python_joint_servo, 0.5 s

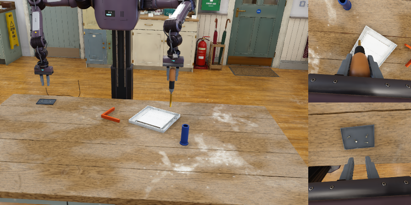R joints 45 87 -98 101 -37 -10 -85, 262 -462 121, 0 0 -100, 7 -100 0, 26. L joints 100 50 -119 74 -71 12 -66, 547 383 315, 0 1 -100, 0 -100 -1, 35. Torso joints 918. Base. Camera 2054 354 862, -91 -4 -42, -6 100 4
right.servo_j([0.783, 1.519, -1.718, 1.756, -0.644, -0.182, -1.490])
right.gripper.move(0.026)
left.servo_j([1.742, 0.871, -2.074, 1.287, -1.242, 0.203, -1.148])
left.gripper.move(0.035)
torso.move(0.918)
base.move(0.000, 0.000, 0.000)

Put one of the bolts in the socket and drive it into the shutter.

right.servo_j([0.755, 1.467, -1.732, 1.706, -0.605, -0.196, -1.489])
right.gripper.move(0.010)
left.servo_j([1.715, 0.822, -1.997, 1.472, -1.261, 0.123, -0.922])
left.gripper.move(0.025)
